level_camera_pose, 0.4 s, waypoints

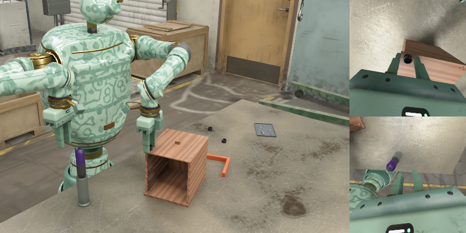R -331 541 1023, 0 100 0, -38 0 -92, 24. L -71 610 1136, -1 100 0, 38 0 93, 37. Base. Camera 809, 1 40 92, 100 -3 0
R417635506500600500462500408024 L482652534499600500538500593037 B500500500

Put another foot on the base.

L482652534499600500537500593037
